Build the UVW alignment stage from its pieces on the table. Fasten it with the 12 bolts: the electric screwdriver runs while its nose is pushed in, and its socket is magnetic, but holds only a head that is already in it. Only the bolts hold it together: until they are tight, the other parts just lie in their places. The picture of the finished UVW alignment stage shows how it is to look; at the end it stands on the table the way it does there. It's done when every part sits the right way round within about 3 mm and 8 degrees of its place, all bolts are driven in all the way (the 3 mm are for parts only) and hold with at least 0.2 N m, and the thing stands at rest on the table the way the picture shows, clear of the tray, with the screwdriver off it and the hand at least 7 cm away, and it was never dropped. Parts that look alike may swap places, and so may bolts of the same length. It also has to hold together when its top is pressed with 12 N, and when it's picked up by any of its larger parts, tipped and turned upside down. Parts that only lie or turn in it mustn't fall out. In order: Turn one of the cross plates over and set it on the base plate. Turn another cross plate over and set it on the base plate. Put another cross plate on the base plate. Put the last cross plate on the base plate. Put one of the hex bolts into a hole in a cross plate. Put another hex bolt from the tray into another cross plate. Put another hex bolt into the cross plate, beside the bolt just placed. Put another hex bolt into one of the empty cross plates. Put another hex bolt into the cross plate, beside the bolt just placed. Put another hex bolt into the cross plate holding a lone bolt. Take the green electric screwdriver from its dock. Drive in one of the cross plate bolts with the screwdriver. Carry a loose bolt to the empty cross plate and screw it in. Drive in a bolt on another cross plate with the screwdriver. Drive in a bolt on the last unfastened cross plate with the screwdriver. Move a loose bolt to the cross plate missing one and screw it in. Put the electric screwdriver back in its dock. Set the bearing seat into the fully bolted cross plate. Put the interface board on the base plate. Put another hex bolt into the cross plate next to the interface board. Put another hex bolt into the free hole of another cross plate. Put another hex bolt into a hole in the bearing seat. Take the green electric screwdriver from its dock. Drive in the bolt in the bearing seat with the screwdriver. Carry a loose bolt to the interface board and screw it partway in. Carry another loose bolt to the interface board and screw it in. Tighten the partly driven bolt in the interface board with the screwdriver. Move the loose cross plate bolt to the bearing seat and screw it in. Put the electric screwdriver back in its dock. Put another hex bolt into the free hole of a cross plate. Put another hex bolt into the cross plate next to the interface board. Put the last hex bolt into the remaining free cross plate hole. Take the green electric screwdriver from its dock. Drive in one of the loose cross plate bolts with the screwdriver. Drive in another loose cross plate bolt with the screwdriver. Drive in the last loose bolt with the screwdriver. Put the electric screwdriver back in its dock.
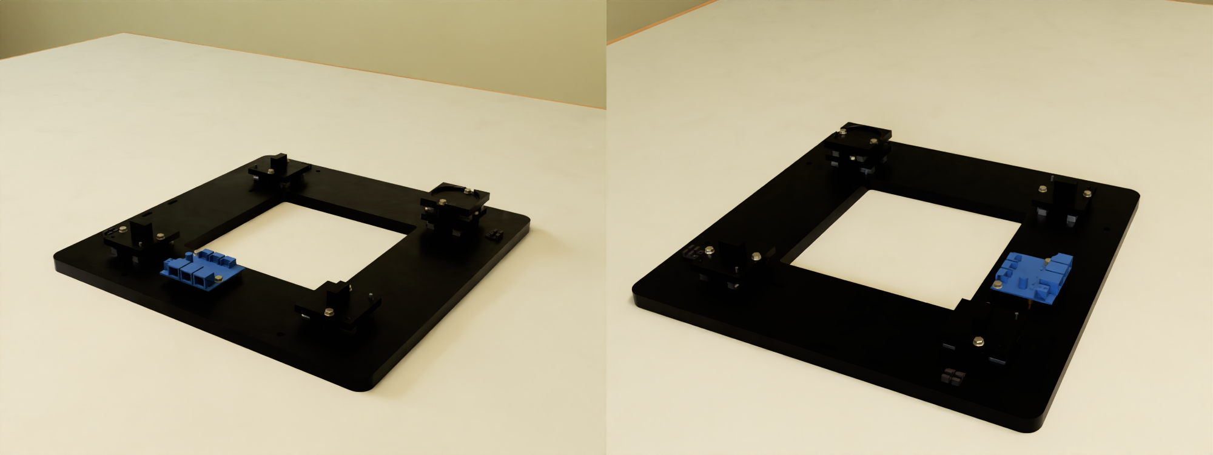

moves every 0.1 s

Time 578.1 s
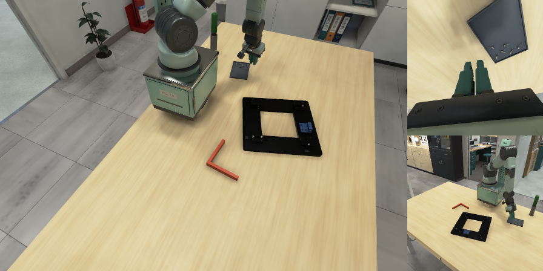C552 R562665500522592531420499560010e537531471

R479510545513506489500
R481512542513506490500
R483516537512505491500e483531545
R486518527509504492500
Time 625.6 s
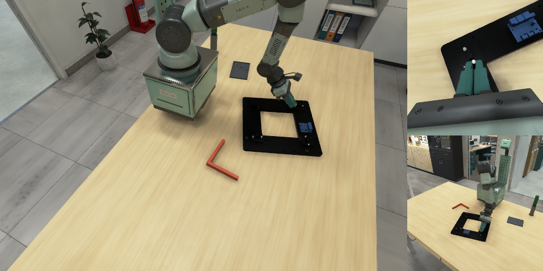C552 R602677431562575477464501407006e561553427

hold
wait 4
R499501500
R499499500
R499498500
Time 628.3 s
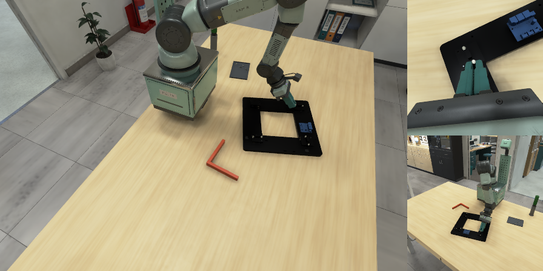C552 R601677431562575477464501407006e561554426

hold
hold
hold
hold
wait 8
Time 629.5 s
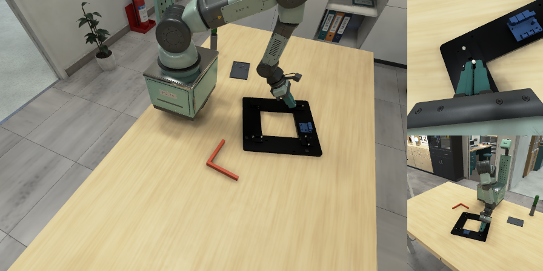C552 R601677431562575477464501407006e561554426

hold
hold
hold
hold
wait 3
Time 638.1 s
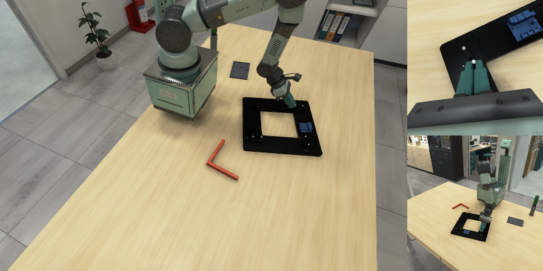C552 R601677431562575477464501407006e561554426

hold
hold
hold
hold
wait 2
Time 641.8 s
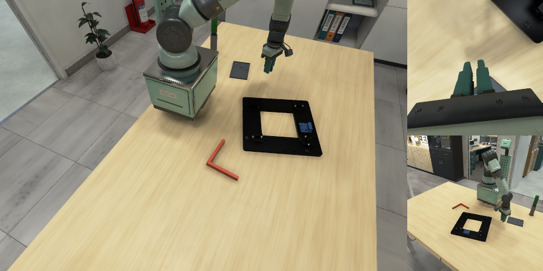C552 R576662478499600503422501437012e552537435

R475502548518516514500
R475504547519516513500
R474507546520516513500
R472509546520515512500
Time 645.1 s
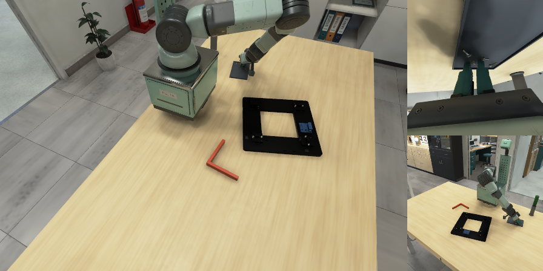C552 R554681518486576563402500478007e567572431

hold
hold
hold
R500500501500500500497
hold
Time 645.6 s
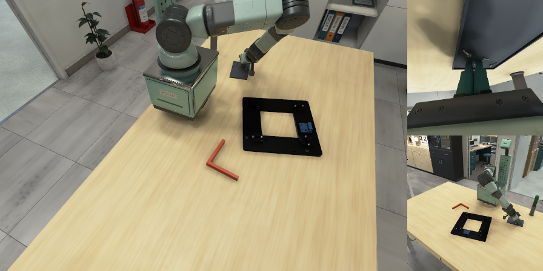C552 R554681518486576563402500478006e567572431

R500500500
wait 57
R500500500500500500504
hold
hold
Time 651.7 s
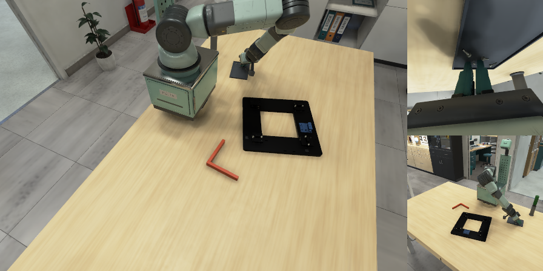C552 R554681518486576563402500478010e567572431

hold
R501500499
hold
R500501499
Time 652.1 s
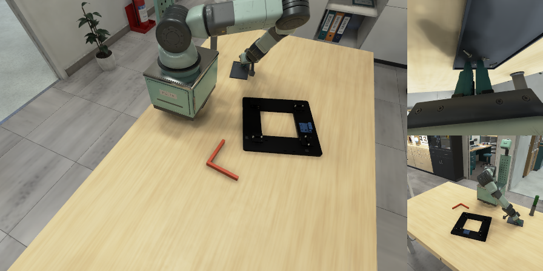C552 R555681518486576563402500478010e567572430

R500501499500500500496
hold
hold
R500501500
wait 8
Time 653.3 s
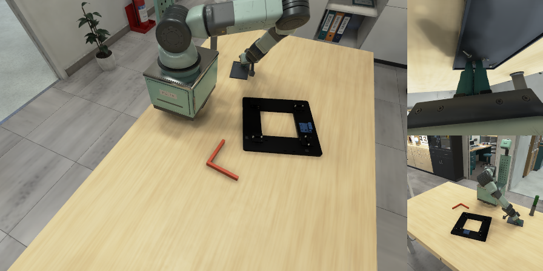C552 R554681518486576563402500478006e567572430

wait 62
R500500500
R500495500
R501487499499501500500
R506478490495506499500
R512472480490513499500
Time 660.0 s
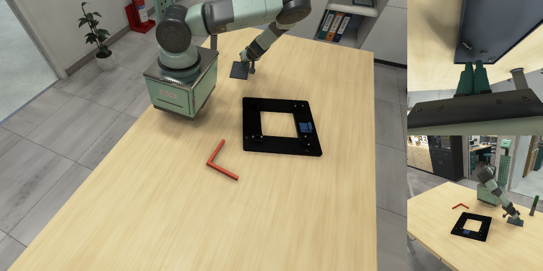C552 R555676516489578561402500482006e565565432

R516475472487518499500
R517482468485520500500
R516487466483522501500
R515491466483522502500
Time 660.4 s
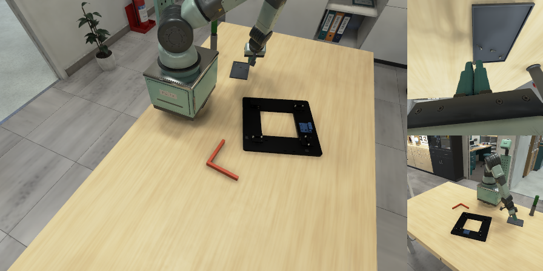C552 R562667503504590544401499511006e554541443

R514492465483522503500
R512494465484522505500
R511495465484522506500
R510496464484522507500
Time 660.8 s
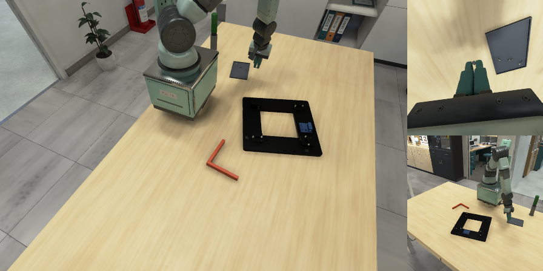C552 R567665488508598520410498543006e544531454

R507497465485521508500
R506498465486521510500
R505499464487522511500
R503499464488522512500
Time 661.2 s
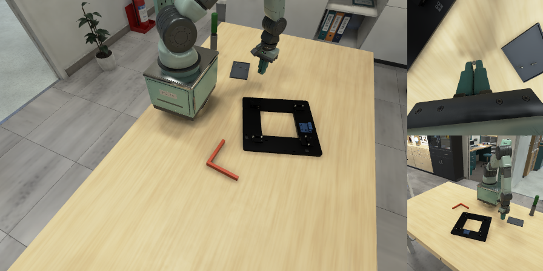C552 R570663473496600499428498569006e542530459

R501500466489522513500
R500500466490522513500
R499501467491521514500
R497502467492521515500
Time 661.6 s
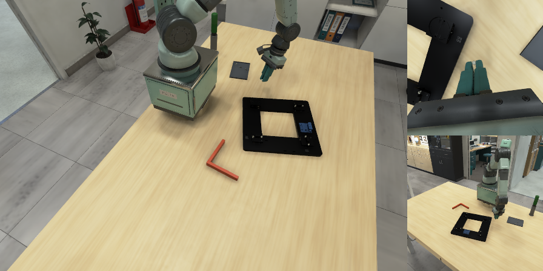C552 R569663458474596489455498589006e547535457

R497503468494521516500
R497504468495522516500
R496506467496522516500
R494508468498521516500
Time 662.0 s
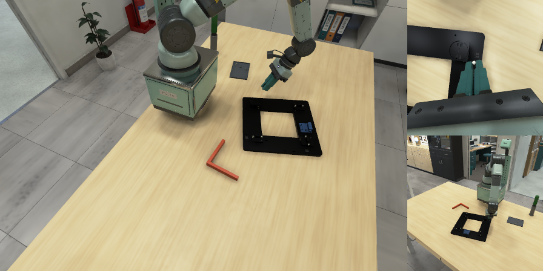C552 R568665444450586495486498599006e555544448

R493511471499519515500
R494514477500517513500
R496514487500510508500
R499512494500504503500
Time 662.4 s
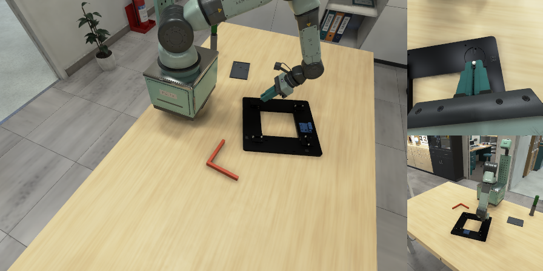C552 R565670435435576508510498599006e562556438

R500507499
hold
R500501500
hold
hold
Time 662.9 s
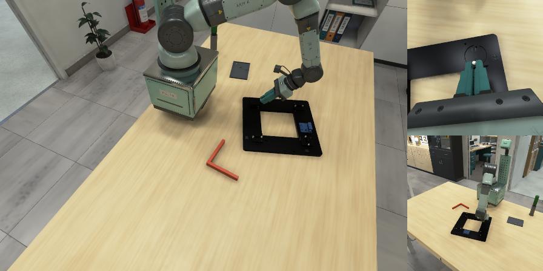C552 R565672434435576509510497599006e563557437

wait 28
R500501500
R500502500
R500503500
hold
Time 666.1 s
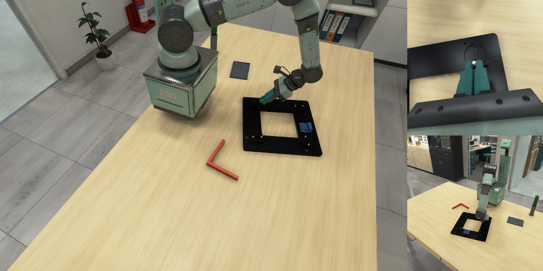C552 R565673434435576509510498599006e563558437

R500502500
R500503500
R499503500
hold
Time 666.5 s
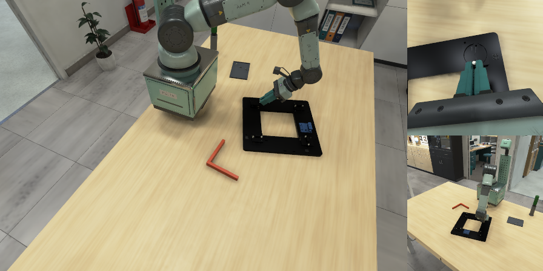C552 R565674434435576509510498599006e563559437

hold
hold
hold
hold
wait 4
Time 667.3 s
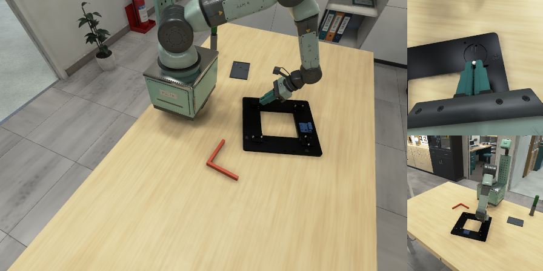C552 R565674434435576509510498599006e563559437

hold
hold
hold
hold
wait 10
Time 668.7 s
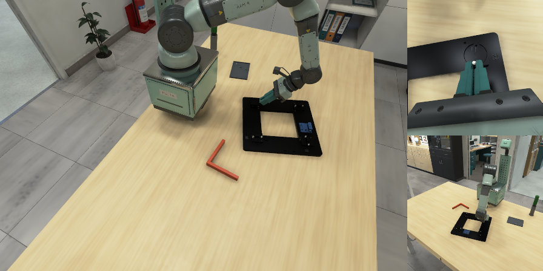C552 R565674434435576509510498599006e563559437

hold
hold
hold
hold
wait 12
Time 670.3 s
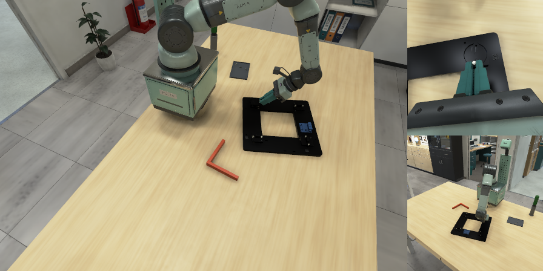C552 R565674434435576509510498599006e563559437

hold
hold
hold
hold
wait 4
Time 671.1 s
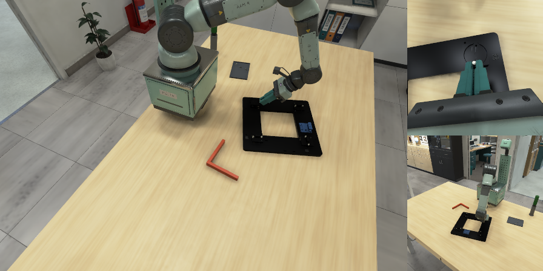C552 R565674434435576509510498599006e563559437

hold
hold
hold
hold
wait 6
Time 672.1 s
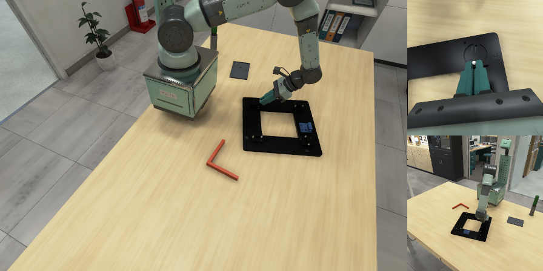C552 R565674434435576509510498599006e563559437

hold
hold
hold
hold
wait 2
